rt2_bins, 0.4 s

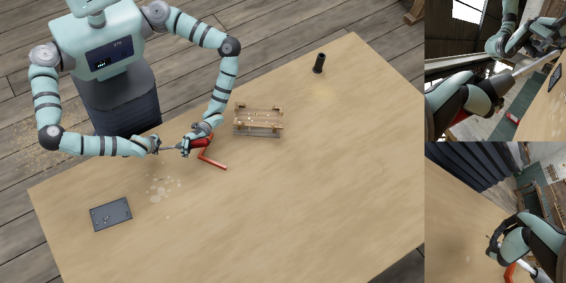R 440 8 61, 19 20 -96, -78 63 -3, 0, tips 16 34 90, 17 45 91, 5 38 53. L 543 75 116, 54 -69 -48, -1 56 -83, 0, tips 12 -35 102, 17 -40 103, 4 -35 101. Base. Camera 1260 -231 1492, -44 27 -86, 51 86 0

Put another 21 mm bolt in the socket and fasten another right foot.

0 129 130 129 128 128 128 255 128 128 128 128 128 128 128 128 128 128 128 128 128 128 128 255 128 128 128 128 128 128 128 128 128 128 128 128
